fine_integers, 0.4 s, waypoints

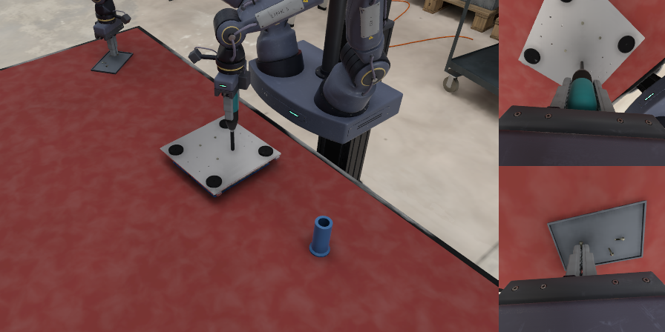R 449 -620 27, 0 1 -100, 86 50 0, 2. L 453 112 176, 0 0 -100, -82 -57 0, 35. Base. Camera 1029 911 872, -46 -58 -67, -79 62 0
44893,-62043,2727,-15634,-27204,-76,162,45262,11183,17648,27793,-14582,-51,3479,0,0,0

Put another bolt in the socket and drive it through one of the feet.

45083,-59398,4916,-15413,-25868,-1776,0,45206,11214,17312,27826,-14617,-18,108,0,-6,-1
